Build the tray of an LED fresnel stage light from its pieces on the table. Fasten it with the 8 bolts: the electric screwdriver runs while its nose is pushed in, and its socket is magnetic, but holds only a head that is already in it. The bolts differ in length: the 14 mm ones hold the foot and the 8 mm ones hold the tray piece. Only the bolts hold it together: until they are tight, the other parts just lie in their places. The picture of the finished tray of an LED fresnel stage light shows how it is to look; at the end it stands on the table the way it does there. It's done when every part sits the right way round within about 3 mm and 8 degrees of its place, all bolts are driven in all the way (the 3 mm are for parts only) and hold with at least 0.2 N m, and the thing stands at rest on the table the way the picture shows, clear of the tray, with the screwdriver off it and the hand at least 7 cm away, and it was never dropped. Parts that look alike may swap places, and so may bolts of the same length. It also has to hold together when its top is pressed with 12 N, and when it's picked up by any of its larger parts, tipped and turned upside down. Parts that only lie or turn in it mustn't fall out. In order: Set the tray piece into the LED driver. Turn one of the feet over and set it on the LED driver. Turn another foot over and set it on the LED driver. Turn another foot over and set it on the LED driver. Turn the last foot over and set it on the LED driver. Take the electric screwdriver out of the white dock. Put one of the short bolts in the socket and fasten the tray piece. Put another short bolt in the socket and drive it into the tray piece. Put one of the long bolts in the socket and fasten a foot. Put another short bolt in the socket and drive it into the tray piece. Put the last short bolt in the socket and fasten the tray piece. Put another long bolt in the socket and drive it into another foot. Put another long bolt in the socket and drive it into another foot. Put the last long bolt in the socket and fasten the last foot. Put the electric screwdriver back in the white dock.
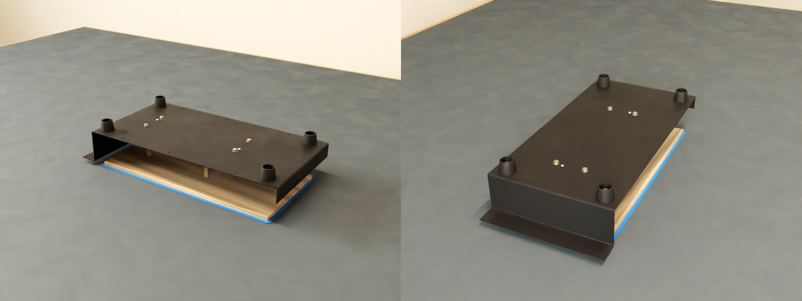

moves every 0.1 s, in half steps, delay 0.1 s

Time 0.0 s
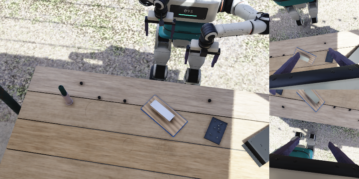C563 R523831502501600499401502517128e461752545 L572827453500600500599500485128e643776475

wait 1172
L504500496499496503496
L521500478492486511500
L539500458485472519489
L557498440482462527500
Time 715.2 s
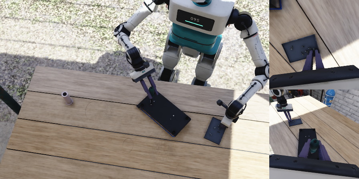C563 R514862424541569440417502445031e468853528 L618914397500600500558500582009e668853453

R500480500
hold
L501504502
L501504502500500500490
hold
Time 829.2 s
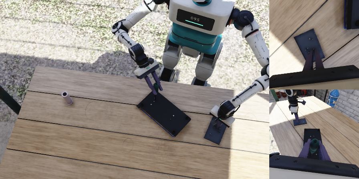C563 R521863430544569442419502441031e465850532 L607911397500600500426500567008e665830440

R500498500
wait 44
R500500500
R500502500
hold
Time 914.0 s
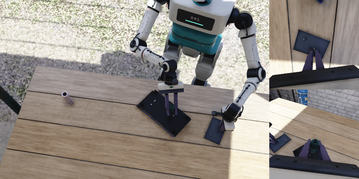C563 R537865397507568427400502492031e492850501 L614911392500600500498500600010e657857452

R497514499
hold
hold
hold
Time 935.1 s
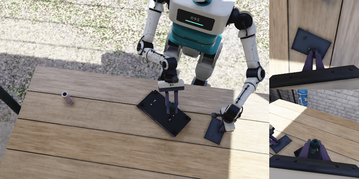C563 R537858396507569428400502492031e502854499 L615915392500600500492500600010e657858453

hold
L500504500500500500490
hold
hold
hold
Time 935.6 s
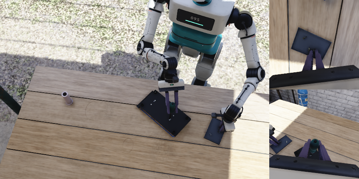C563 R537858396507569428400502492031e503854499 L615915392500600500492500600002e657858453

hold
L500504500
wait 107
R504496500502494499500 L498494501
R513490500505482502500 L494472501
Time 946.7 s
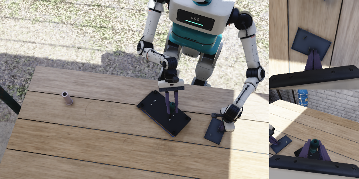C563 R537858396507569428400502492031e503855499 L615915392500600500492500600001e657858453

R521482503506470504500 L477454507493496508500
R531478509506462504500 L449454519479484529500
R538476512508456503500 L428464530469476545500
R538474514507452501500 L416472533467474550500
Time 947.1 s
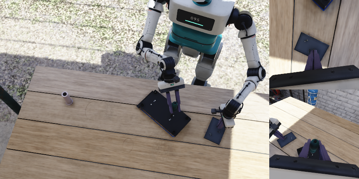C563 R542856397520572433404501472031e501850497 L609908394491599492486507599001e660860456

R538472517504450500500 L410476534468474552500
R534472523502450499500 L406478532472476555500
R534470528499452498500 L404478532473480558500e465572630
R530470528498452496500 L407478533473480558500e433574652
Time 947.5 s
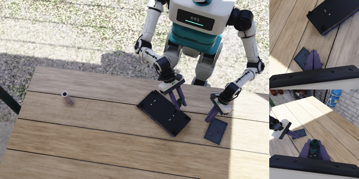C563 R551850401542574448421502439031e500844493 L590902402459584464462520590001e664872476

R524474530498452496500 L410474534475480557500e417556660
R519478529497452495500 L409470532476482559500
R516486528495456494500 L412472529478486558500
R511492526494462492500 L420474527482490554500
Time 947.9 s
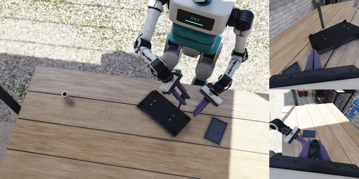C563 R557844409563571468452503412031e499838491 L567896410433547442440513579001e647884513

R506502521495472494500 L431476523486494547500
R506516513 L445480516488496538500
R505520506500496500500 L465488511492498524500
R504512503 L485494505496500511500
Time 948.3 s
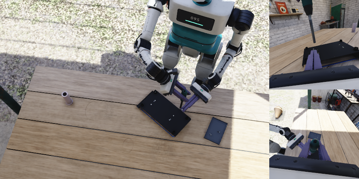C563 R559846413570568477467502406031e499840491 L553892414426518435434501576001e645884519

hold
hold
L500500500500500500500
hold
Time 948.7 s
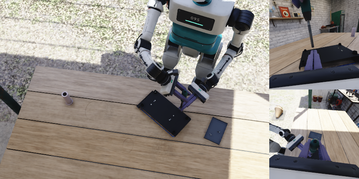C563 R559847413570568477468502405031e499840491 L552892415425516435435500576001e646884519

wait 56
R498500501
R496504500
R495506498
R496508500
R498508501
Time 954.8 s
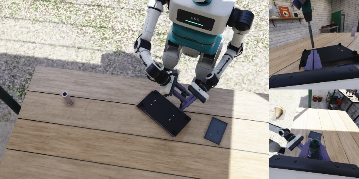C563 R558848413570568477468502405031e499841492 L552892415425516435435500576001e646884519

R500506500
R500504500
hold
L500498500
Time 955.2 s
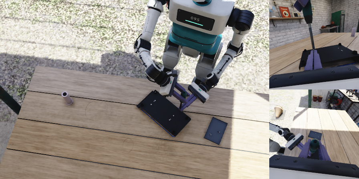C563 R558849413570568477468502405031e499841492 L552892415425516435435500576001e646884519

hold
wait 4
R500500500500502500500
R499502498500514500500
R497502495500528500500
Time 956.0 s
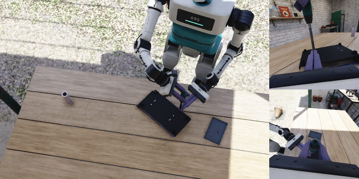C563 R558849413570568477467502406031e499842492 L552892414425516435435500576001e646884519

R496502493500536500500
R496502493500536500500
R496502493502536499500
R495500494502536499500
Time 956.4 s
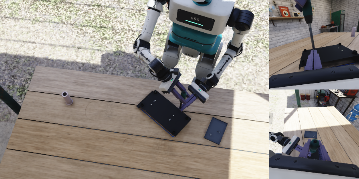C563 R557849411562568461445501416031e498847496 L552892415425516435435500576001e646884519

R496500496500536500500
R496502496500536500500
R493502495500536500500
R493500495500536500500
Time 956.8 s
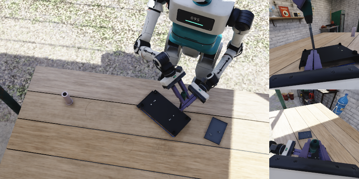C563 R556849409547568444422502438031e499852499 L552892415425516435435500576001e646884519

R494500496500536500500
R494500496500536500500
R494502496500536500500
R494500496500536500500
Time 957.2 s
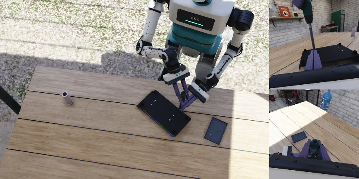C563 R554849408529568433408502461031e503853498 L552892414425516435434500576001e646884519

R492500497499536498500
R492500497499536498500
R493500499500536500500
R493500499500534500500
